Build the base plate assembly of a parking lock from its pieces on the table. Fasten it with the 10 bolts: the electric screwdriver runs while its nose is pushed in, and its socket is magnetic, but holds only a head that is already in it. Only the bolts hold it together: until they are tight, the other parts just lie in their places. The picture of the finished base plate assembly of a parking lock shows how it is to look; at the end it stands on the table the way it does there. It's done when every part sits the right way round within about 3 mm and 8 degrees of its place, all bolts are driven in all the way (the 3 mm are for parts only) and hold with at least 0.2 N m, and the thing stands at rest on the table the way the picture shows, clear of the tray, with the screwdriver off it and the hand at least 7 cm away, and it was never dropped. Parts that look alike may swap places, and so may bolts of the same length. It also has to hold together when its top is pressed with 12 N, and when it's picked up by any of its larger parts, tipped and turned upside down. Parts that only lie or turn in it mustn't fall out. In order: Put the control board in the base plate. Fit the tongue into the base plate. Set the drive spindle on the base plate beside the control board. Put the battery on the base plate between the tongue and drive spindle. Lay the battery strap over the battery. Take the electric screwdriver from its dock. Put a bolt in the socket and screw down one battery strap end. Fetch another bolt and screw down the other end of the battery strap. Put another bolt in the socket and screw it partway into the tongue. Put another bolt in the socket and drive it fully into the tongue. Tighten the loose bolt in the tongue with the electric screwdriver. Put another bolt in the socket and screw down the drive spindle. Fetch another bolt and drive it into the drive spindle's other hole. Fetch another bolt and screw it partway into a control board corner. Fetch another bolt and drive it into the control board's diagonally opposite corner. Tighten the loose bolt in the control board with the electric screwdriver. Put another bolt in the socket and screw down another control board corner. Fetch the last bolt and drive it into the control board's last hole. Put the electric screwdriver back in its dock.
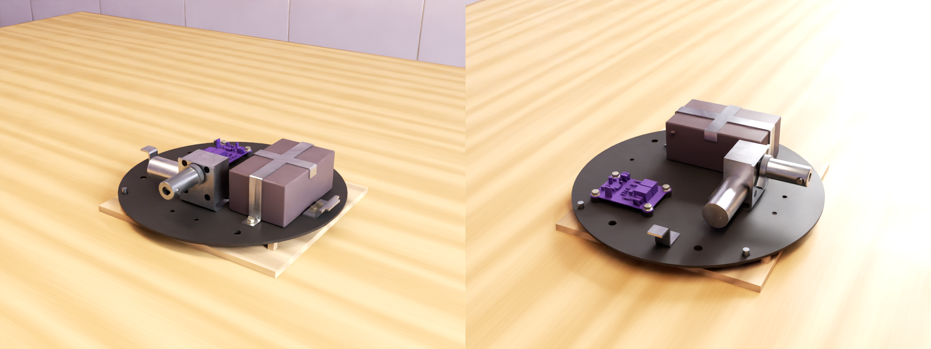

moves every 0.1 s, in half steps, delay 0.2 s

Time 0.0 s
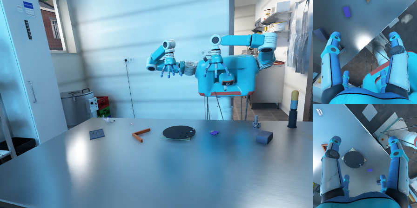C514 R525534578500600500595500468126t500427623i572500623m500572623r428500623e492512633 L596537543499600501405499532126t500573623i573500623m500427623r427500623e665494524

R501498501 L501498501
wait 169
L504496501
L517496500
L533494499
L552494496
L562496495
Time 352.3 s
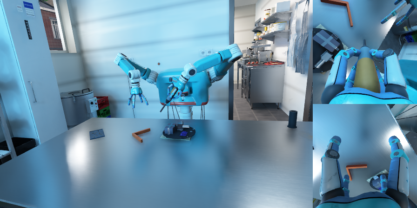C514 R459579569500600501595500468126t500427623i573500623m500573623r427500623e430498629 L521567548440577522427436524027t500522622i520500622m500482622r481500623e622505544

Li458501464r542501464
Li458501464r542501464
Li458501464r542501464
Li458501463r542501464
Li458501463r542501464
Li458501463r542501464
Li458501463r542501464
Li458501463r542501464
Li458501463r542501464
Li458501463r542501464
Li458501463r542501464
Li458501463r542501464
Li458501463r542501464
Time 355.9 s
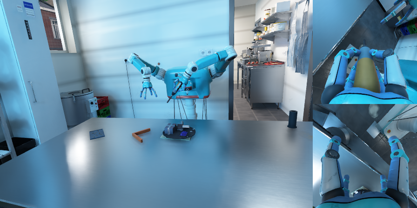C514 R474579636500600501592500461126t500427623i573500623m500573623r427500623e447499699 L534566610442577528429436530027t500522622i520500622m500482622r481500623e632507597

R483496528500508500500 L476494515499506501500i458502463r542502464 B510495448
R486496525500506500500 L479494515499506501500i458502463r542502464 B511493446
R487498518500504500500 L481498513500504500500i458502463r542502464 B511491444
R491496517 L486496511500502500500i458502463r541502464 B512488440
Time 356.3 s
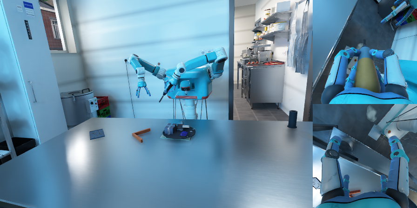C514 R460579656500600500581500441126t500427623i573500623m500573623r427500623e446500725 L513566617449577539438436545027t500522622i520500622m500482622r481500623e606508585

R491496520500502500500 L487494515500502500500i458502463r541502464 B513486437
R490498518500502500500 L486494514500502500500t500467476i458502463r541502464 B513483439
R493496510 L491494508i458502463r541502464 B515480442
R494496506 L497494506i458502463r541502464 B517477442
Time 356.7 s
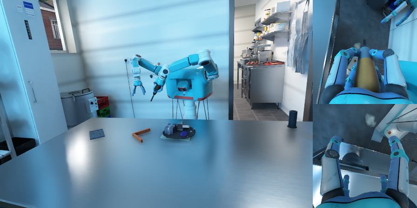C514 R450579683501600500564500423126t500427623i573500623m500573623r427500623e455502754 L491566632461577551451436559027t500522622i520500622m500482622r481500623e573508578

R491498506 L496496504i457502463r541502465 B517475442
R493498507 L494496508i457502463r541502465 B517473443
R496496507500498500500 L497494508500498500500i457502463r541502465 B516470447
R494496500 Li457502463r541502465 B515468451
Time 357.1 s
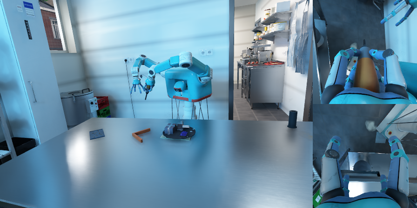C514 R446579709501600500543500410126t500427623i573500623m500573623r427500623e469502776 L474567649475577559467436569027t500522622i520500622m500482622r481500622e540509576

R493496496500498500500 L500496497500496500500i457502463r541502465 B514466456
R492496494500496500500 L501496496i457502463r541502465 B513464462
R492498491500494500500 L501496493500496503500i457502463r541502465 B511462468
R490498487500494500500 L503496492501494501500i457502463r541502465 B510460475
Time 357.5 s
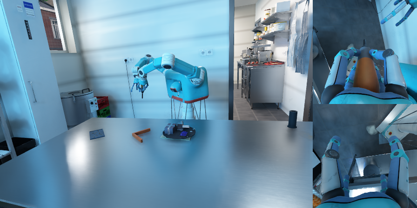C514 R446579729501600500525500403126t500427623i573500623m500573623r427500623e482502789 L462566666486577563480436574027t500522622i521500622m500482622r481500622e513508580

R489496486501494501500 L503492489500494500500i457502463r541502465e510486496 B508458483
R486496483501494501500 L500494483500494500500i457502462m501538470r541502465 B506457491
R489496480500494500500 L504494482500492500500i457502462m501538470r541502465 B504455500
R489496477500492500500 L506494480500492500500i457502462m501538470r541502465 B502454509
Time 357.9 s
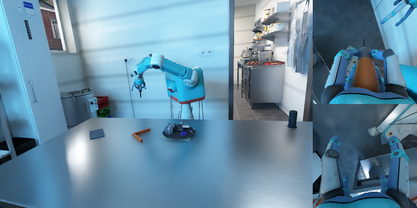C514 R445579740500600500516500401126t500427623i573500623m500573623r427500623e489502792 L455567675492577564488436576027t500522622i521500622m500482622r481500622e499506583

R489496474500492500500 L506494477500492500500i457502462m501538470r541502465
R492496477500494500500 L504496479500494500500i457502462m501538470r541502465 B500454518
R496496482500496500500 L507496485501496501500i457502462m501538470r541502465 B501455518
R496498487499496501500 L504496487500496500500i457502462m501538470r541502465 B504455528
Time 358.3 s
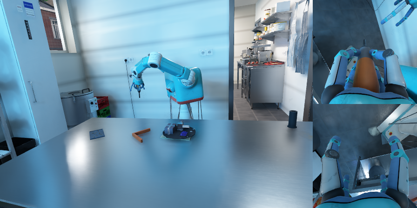C514 R441579733501600500523500403126t500427623i573500623m500573623r427500623e482501786 L455566670488577563482436575027t500522622i521500622m500482622r481500622e502504579

R490498476499494501500 L506496477500494500500i457502462m501538470r541502465 B507456544
R483498455500490500500 L509496460500490500500i457502462m501538470r540502465 B509456563
R485496439500486500500 L513494448500488500500i457502462m501538470r540502465 B510458575
R491496442500488500500 L516494451500488500500i457502462m501538470r540502465 B512460583
